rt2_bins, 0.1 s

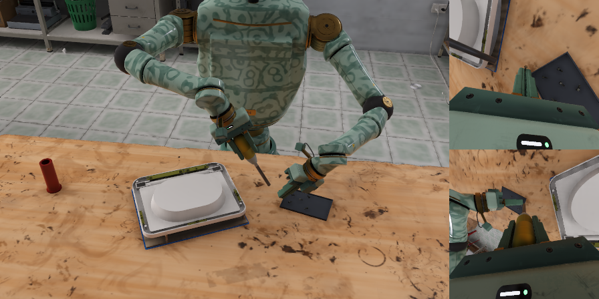R 515 24 211, 0 50 -87, 26 -84 -48, 33. L 507 138 52, -5 -59 -80, -41 74 -52, 2. Base. Camera 1470 75 937, -79 -10 -60, -12 99 0

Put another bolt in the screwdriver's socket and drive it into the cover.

0 128 128 128 128 128 128 255 128 127 129 126 141 146 255 128 128 128
